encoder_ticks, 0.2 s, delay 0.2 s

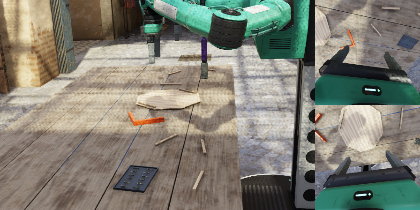R joints 83 36 -69 117 -87 107 -100, 484 -127 311, 0 0 -100, 0 -100 0, 110. L joints 86 65 -73 112 94 -103 47, 518 355 309, 0 0 -100, 0 100 0, 110. Torso joints 641. Base. Camera 268 1773 589, 17 -94 -31, -99 -16 -5
2997,2462,1258,3382,1056,3269,915,110,3029,2790,1215,3325,3113,878,2585,110,641,0,0,2048

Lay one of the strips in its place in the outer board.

3004,2483,1242,3385,1058,3254,900,70,3017,2786,1213,3330,3108,901,2601,74,646,0,0,2048
